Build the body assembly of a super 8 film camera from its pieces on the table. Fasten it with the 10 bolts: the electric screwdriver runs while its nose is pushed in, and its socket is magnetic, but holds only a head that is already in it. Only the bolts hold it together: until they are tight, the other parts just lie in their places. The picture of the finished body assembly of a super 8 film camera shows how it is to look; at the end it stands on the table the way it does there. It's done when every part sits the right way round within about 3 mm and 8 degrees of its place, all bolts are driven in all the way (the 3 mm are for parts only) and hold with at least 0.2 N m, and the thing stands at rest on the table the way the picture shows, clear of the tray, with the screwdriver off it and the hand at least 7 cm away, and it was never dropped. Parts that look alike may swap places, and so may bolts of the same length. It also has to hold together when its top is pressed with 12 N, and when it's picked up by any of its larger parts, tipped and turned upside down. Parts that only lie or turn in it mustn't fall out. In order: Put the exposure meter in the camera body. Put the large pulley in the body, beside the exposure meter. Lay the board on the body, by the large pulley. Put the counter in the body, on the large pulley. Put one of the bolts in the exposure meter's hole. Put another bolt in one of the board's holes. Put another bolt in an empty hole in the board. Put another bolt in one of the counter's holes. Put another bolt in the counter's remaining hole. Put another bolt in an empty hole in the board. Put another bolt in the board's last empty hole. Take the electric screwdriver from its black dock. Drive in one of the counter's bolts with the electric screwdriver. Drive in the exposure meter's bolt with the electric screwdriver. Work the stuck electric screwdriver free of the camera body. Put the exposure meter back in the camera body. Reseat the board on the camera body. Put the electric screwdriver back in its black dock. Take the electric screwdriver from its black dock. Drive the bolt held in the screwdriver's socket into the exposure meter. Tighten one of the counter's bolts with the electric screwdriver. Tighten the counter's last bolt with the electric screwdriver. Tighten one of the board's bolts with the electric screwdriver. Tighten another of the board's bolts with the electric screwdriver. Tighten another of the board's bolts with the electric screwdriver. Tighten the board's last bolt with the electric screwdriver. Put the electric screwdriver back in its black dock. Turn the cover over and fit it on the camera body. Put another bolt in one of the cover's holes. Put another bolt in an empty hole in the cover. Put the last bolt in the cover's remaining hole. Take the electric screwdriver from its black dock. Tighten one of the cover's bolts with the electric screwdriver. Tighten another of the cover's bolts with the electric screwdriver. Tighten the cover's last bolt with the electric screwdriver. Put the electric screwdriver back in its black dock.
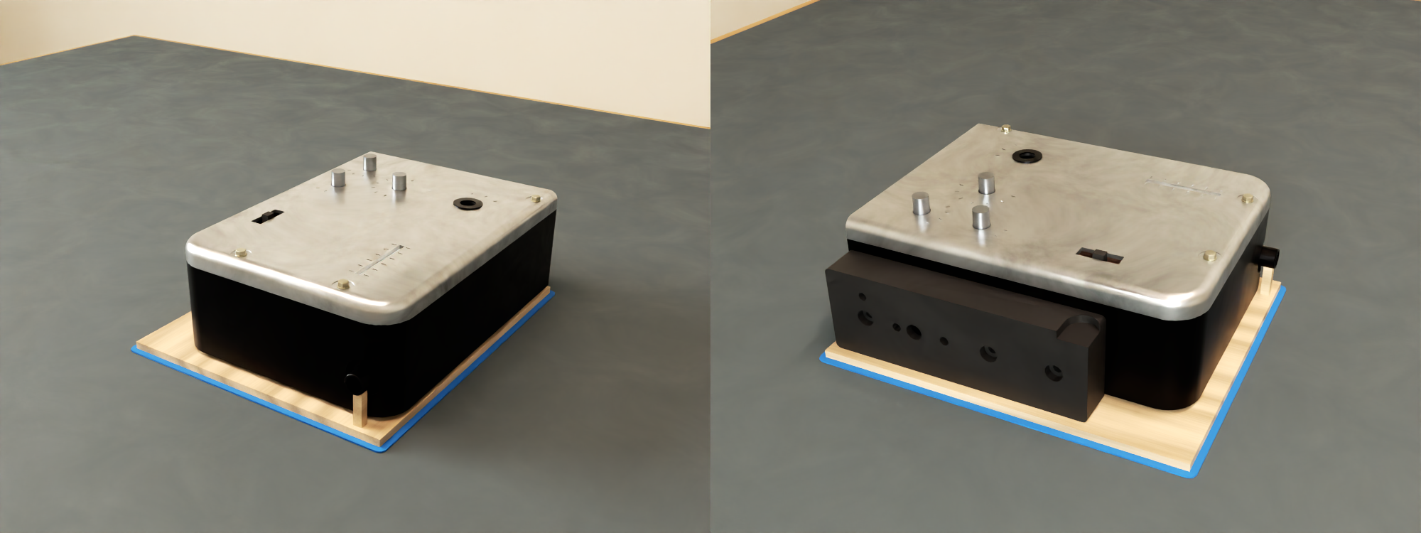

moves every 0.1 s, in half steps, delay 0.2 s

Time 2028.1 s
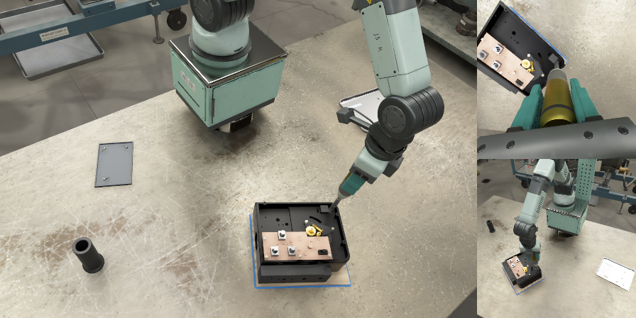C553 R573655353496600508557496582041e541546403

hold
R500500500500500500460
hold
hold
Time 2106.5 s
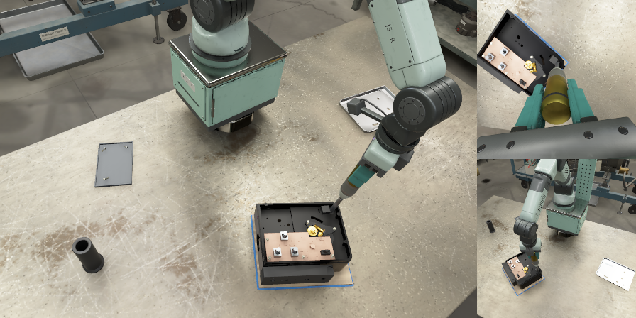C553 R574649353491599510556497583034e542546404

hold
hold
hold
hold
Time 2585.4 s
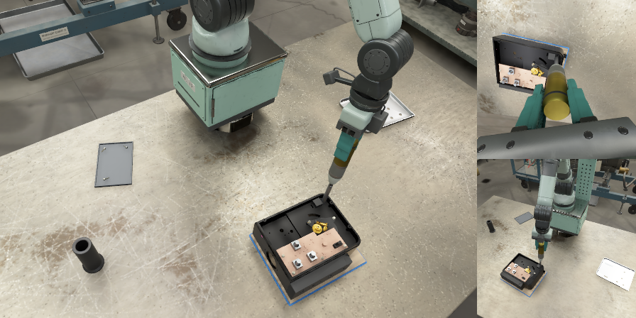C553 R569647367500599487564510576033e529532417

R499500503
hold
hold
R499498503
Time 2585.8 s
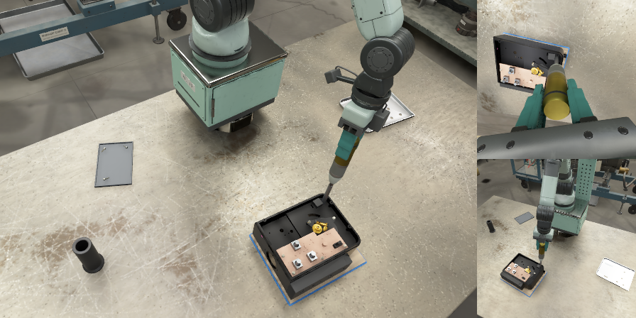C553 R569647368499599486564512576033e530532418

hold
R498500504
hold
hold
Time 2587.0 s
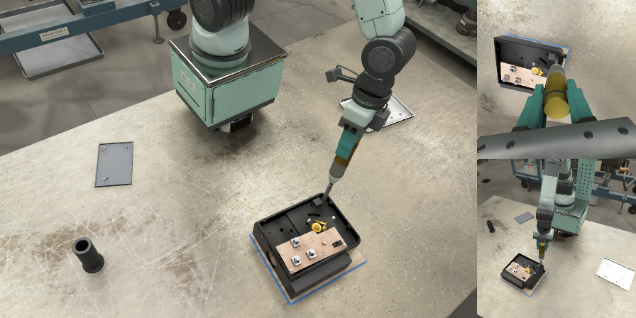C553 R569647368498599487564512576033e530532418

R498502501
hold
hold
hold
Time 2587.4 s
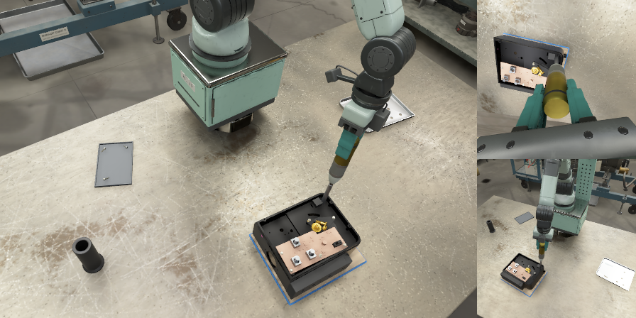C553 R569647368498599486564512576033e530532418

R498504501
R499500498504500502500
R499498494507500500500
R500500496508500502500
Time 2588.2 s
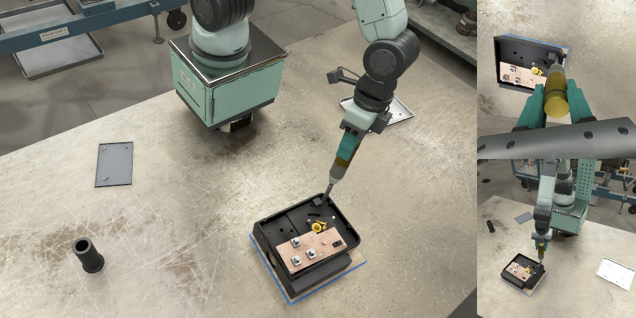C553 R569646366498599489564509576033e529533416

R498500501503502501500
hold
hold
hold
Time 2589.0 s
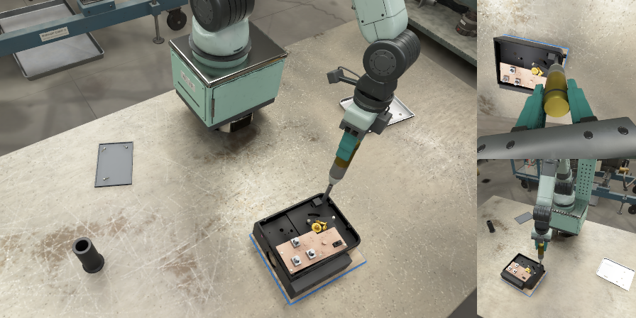C553 R569647367498600490564509576041e529533416

hold
hold
hold
hold
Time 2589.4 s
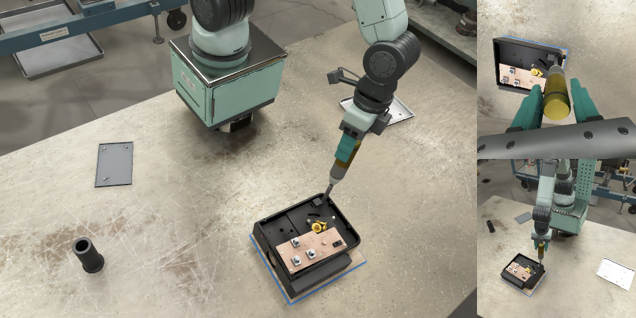C553 R569647367498600491564508576042e529533415

hold
hold
hold
hold
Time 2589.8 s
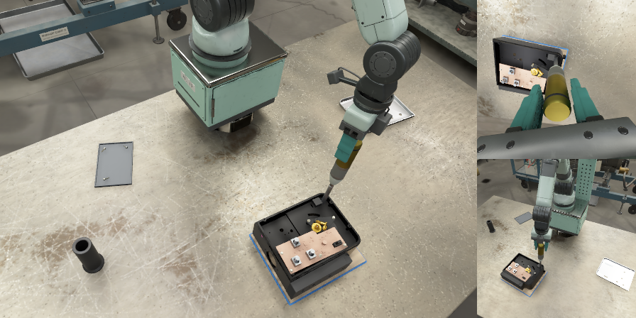C553 R569647366498600491564508576042e529533415

hold
hold
hold
hold
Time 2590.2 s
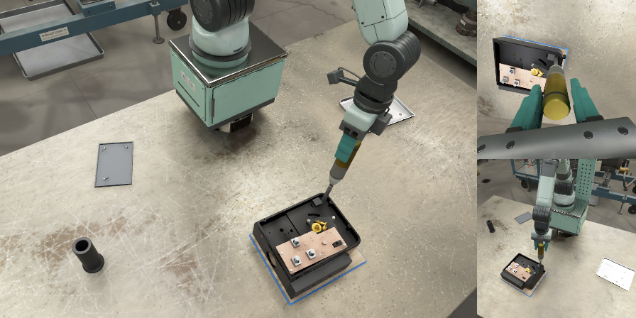C553 R569647366498600491564508576042e529533415

hold
hold
hold
hold
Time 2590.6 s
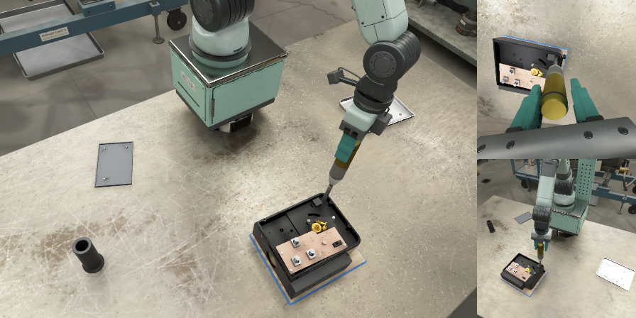C553 R569647366498600491564508576042e529533415

hold
hold
hold
hold
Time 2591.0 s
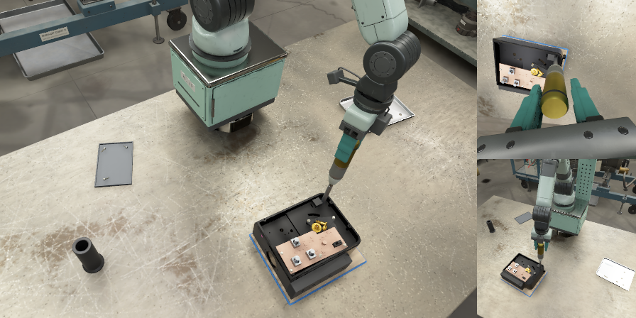C553 R569647366498600491564508576042e529533415

hold
hold
hold
hold
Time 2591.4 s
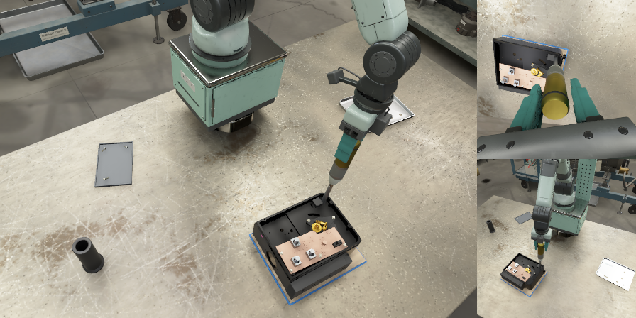C553 R569647366498600491564508576042e529533415

hold
hold
hold
hold
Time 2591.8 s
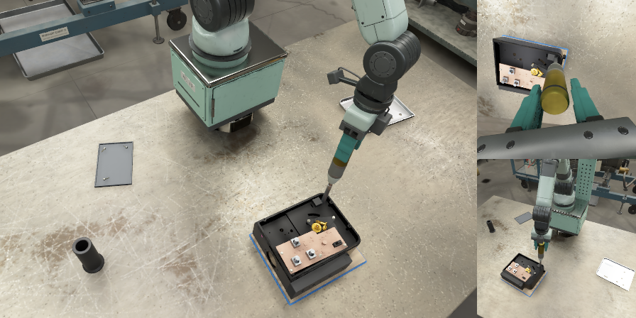C553 R569647366498600491564508576042e529533415

hold
hold
hold
hold
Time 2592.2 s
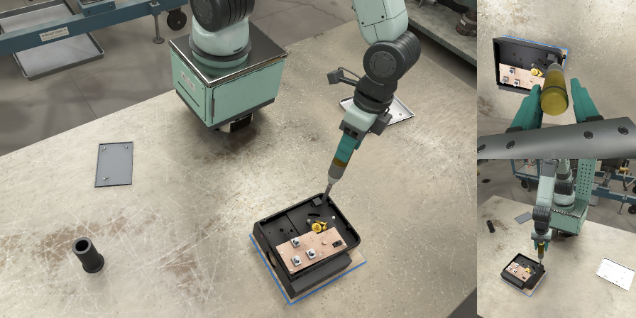C553 R569647366498600491564508576042e529533415

hold
hold
hold
hold
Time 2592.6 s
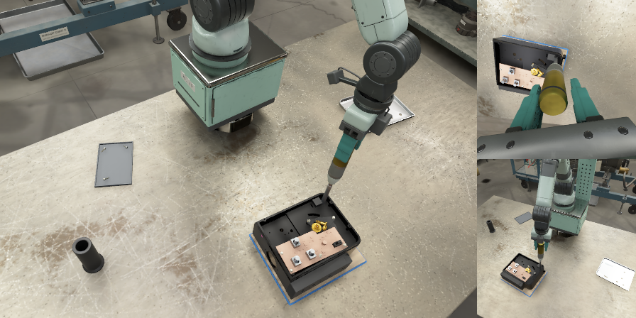C553 R569647366498600491564508576042e529533415

hold
hold
hold
hold
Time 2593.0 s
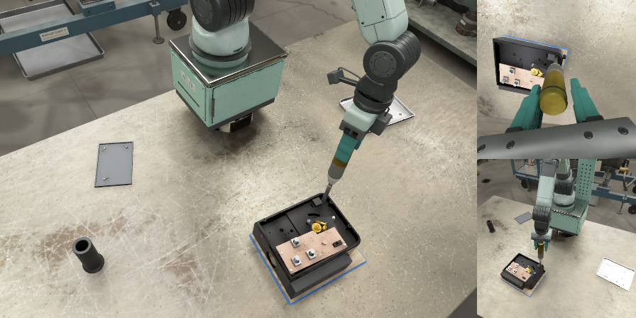C553 R569647366498600491564508576042e529533415

hold
hold
hold
hold
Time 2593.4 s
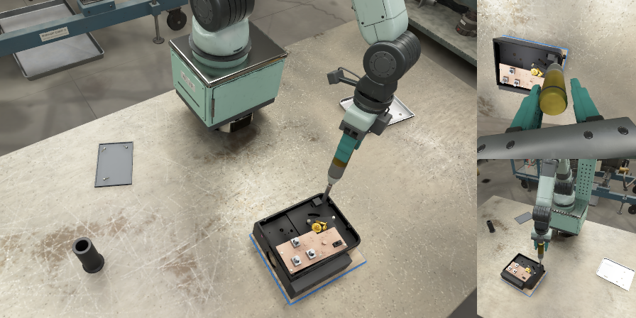C553 R569647366498600491564508576042e529533415

hold
hold
hold
hold
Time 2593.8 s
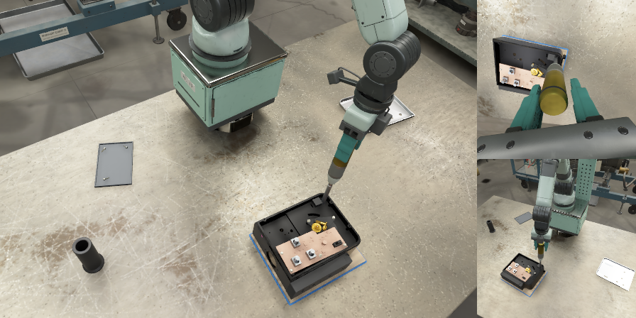C553 R569647366498600491564508576042e529533415

hold
hold
hold
hold
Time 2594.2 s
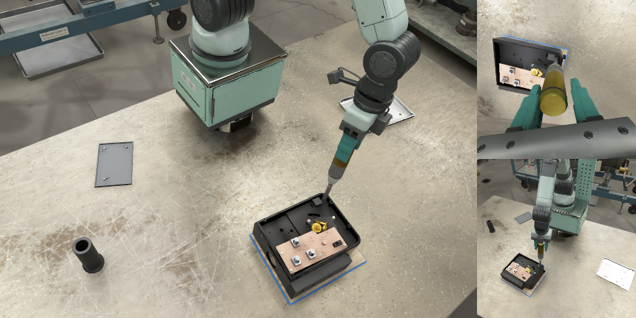C553 R569647366498600491564508576042e529533415

hold
hold
hold
hold
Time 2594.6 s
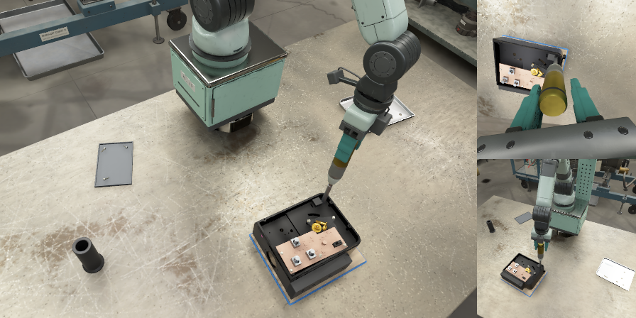C553 R569647366498600491564508576042e529533415

hold
hold
hold
hold
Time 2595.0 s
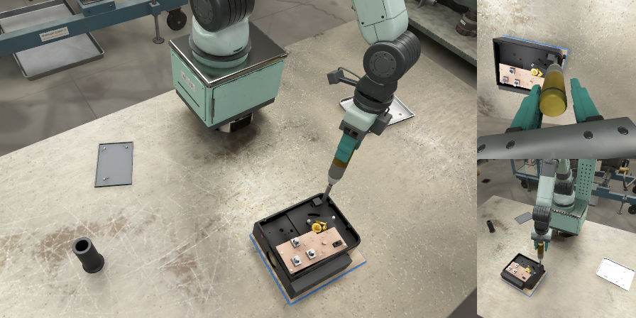C553 R569647366498600491564508576042e529533415

hold
hold
hold
hold
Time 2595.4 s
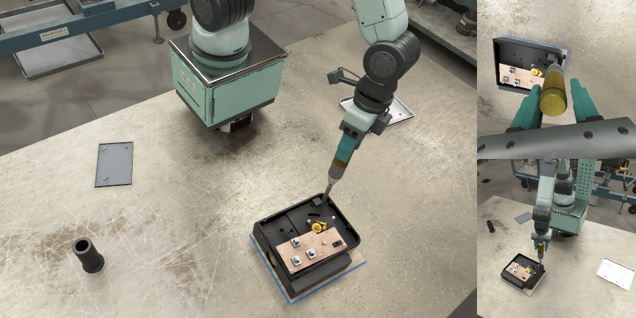C553 R569647366498600491564508576042e529533415

hold
hold
hold
hold
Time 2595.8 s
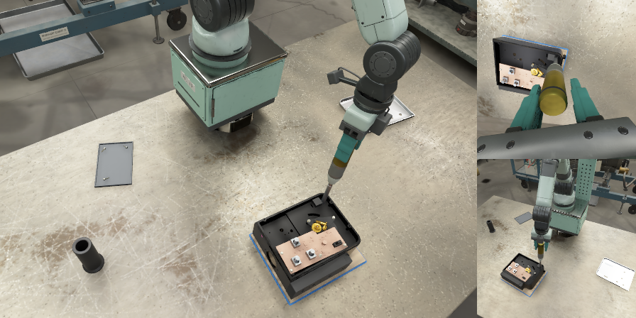C553 R569647366498600491564508576042e529533415

hold
hold
hold
hold
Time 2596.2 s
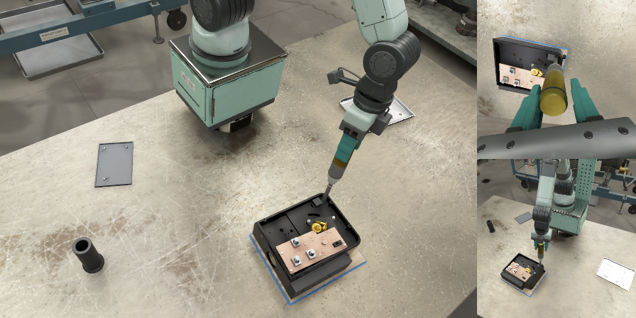C553 R569647366498600491564508576042e529533415

hold
hold
hold
hold
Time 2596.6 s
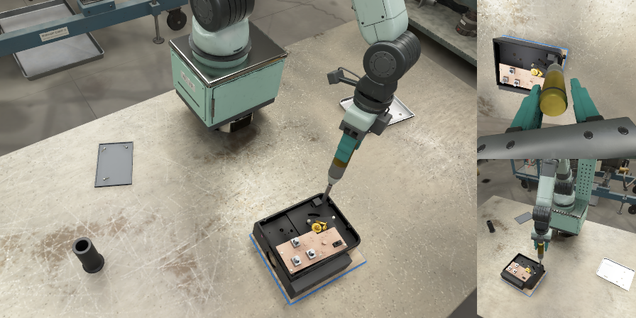C553 R569647366498600491564508576042e529533415

hold
hold
hold
hold
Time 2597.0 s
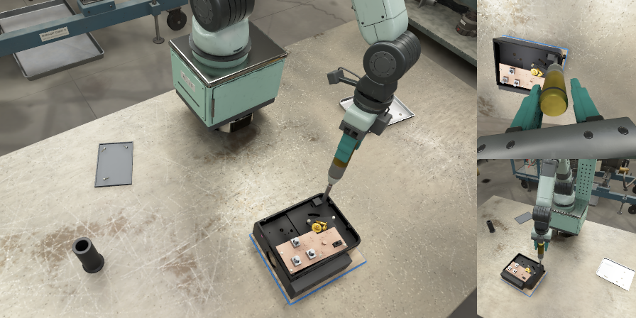C553 R569647366498600491564508576042e529533415

hold
hold
hold
hold
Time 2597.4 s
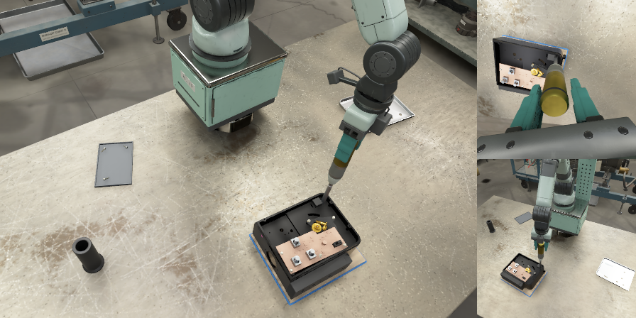C553 R569647366498600491564508576042e529533415

hold
hold
hold
hold
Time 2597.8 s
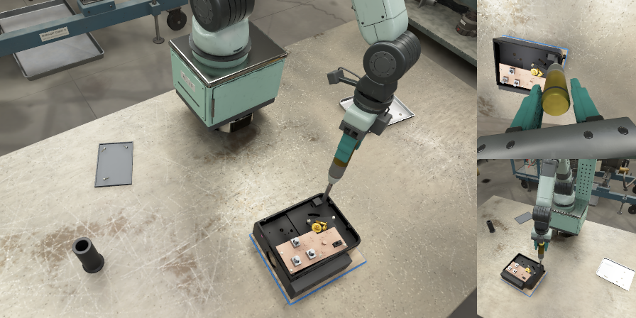C553 R569647366498600491564508576042e529533415

hold
hold
hold
hold
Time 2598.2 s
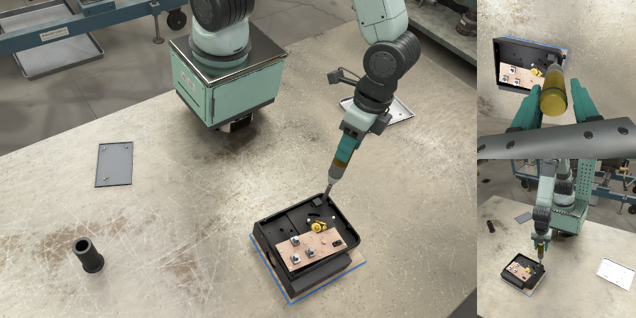C553 R569647366498600491564508576042e529533415

hold
hold
hold
hold
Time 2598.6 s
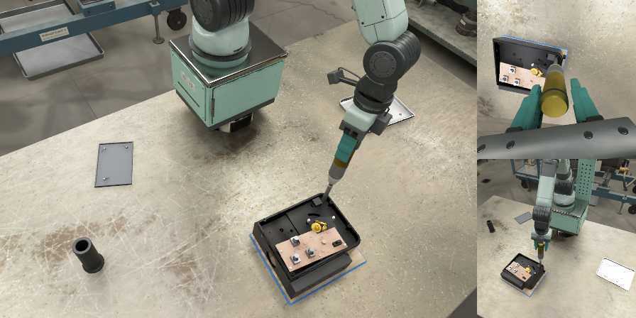C553 R569647366498600491564508576042e529533415

hold
hold
hold
hold
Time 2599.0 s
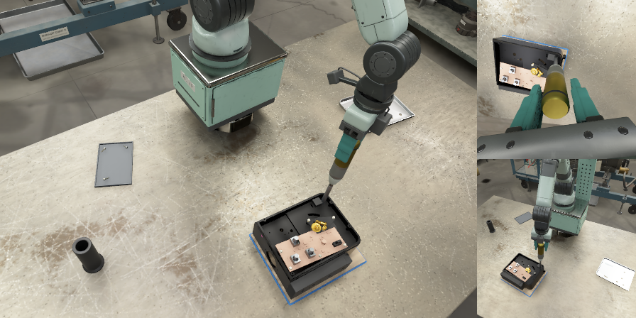C553 R569647366498600491564508576042e529533415

hold
hold
hold
hold
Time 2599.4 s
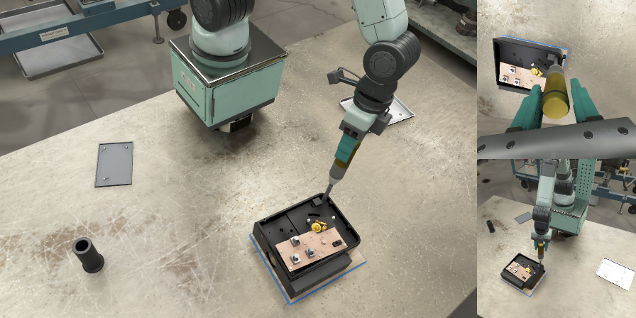C553 R569647366498600491564508576042e529533415

hold
hold
hold
hold
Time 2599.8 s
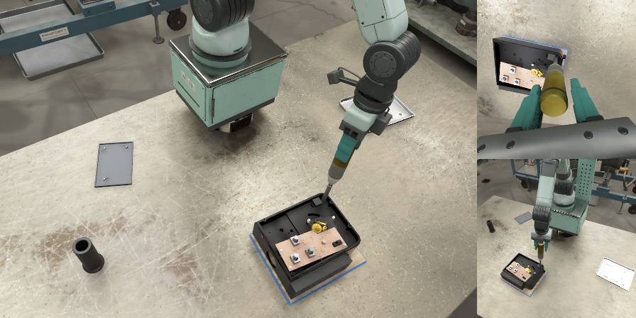C553 R569647366498600491564508576042e529533415

hold
hold
hold
hold
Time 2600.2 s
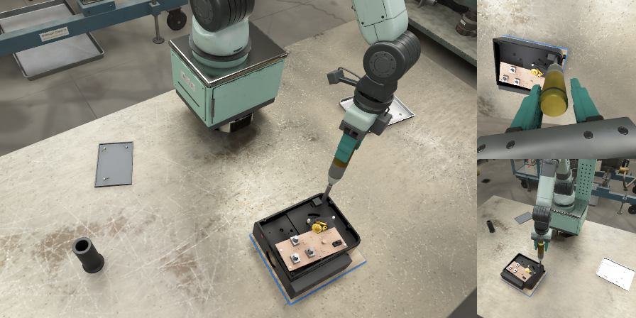C553 R569647366498600491564508576042e529533415

hold
hold
hold
hold
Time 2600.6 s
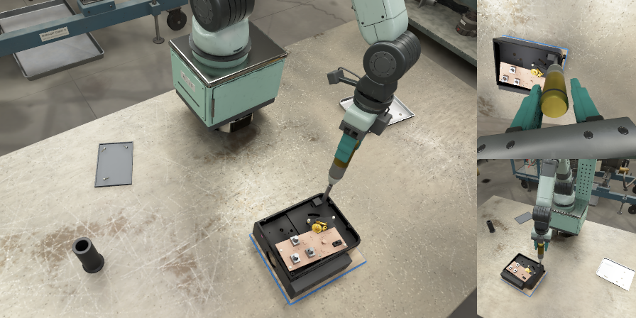C553 R569647366498600491564508576042e529533415

hold
hold
hold
hold
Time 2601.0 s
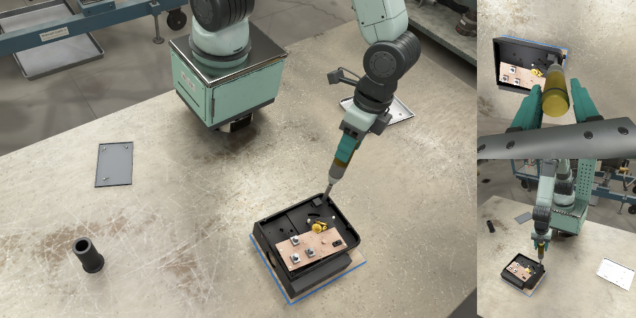C553 R569647366498600491564508576042e529533415

hold
hold
hold
R500504500
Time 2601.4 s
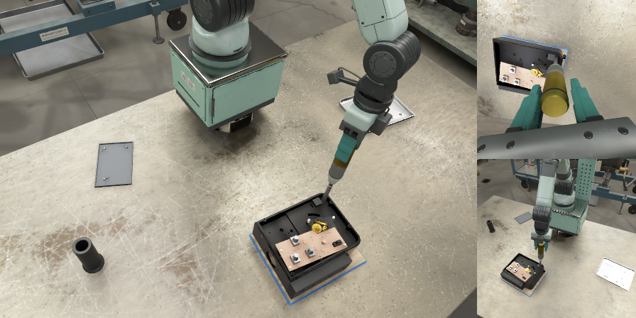C553 R569647366498600491564508576042e529533415

R500506500
R499508498
R499510498
R500510500
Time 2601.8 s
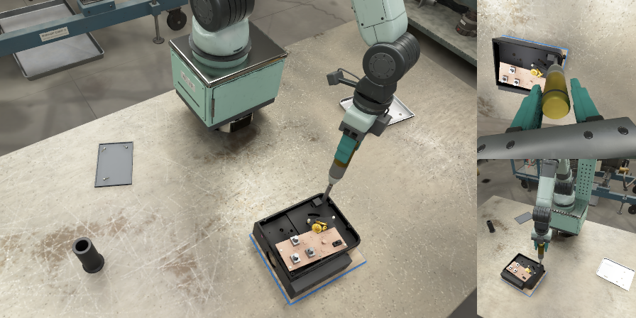C553 R569648366498600491564508576042e530533415

R500508500
R499508498
R499508498
R500508500
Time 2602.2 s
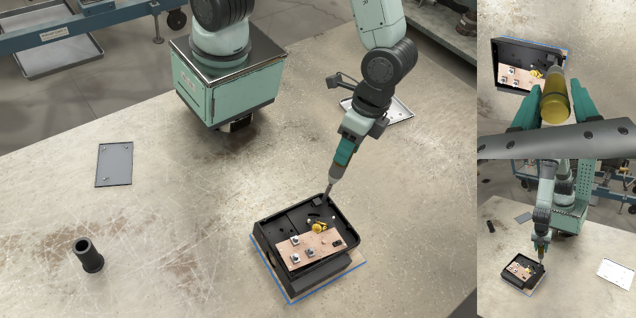C553 R569650366498600491564508576042e531534414

R498510501
R497510499497500499500
R499508498
R502508499
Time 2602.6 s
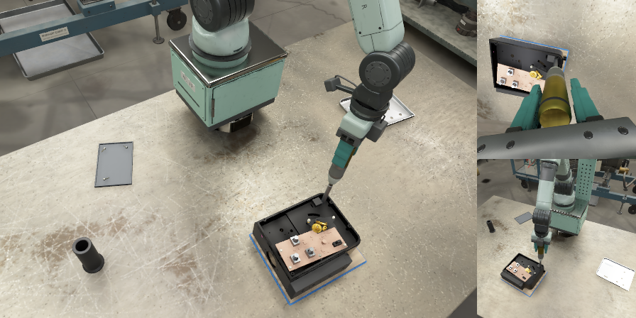C553 R569652366498600490564509576042e531535413

R500508500
R500508500
R499508498500498500500
R499510498
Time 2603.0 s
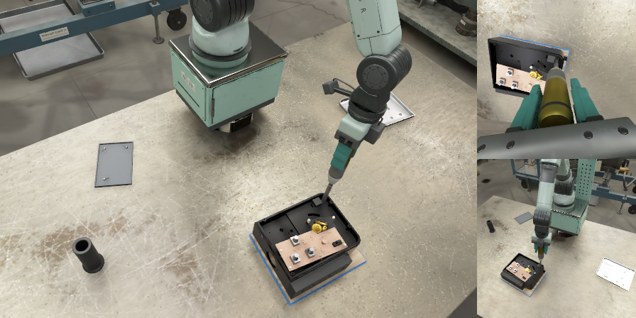C553 R569653366498599490564509576042e532535413

R500508500
R500504500
hold
hold
